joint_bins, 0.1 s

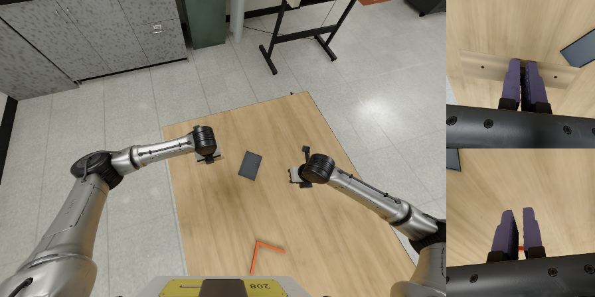R joints 22 61 -52 125 53 -86 54, 341 -302 949, 0 0 -100, 1 -100 0, 10. L joints 54 26 -80 105 57 -92 -89, 431 60 963, -1 0 -100, 26 -97 0, 7. Torso joints 489. Base. Head 0 69. Camera 216 0 1613, 37 0 -93, 0 -100 0

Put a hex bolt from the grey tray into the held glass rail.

128 128 128 128 128 128 128 28 128 128 128 128 128 128 128 0 128 122 127 134 128 128
